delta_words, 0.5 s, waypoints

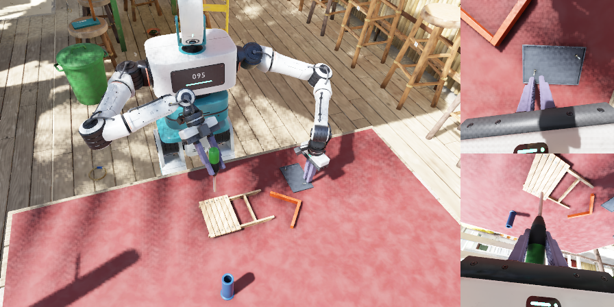R -35 897 795, 40 76 -50, 79 0 62, 35. L 352 1155 976, 0 100 0, -49 0 87, 11. Base. Camera 1186, 1 72 69, 100 -1 0

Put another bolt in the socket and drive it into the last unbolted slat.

R up 1 close 35 L left 4 down 8 near 11 cw 21 B500500500
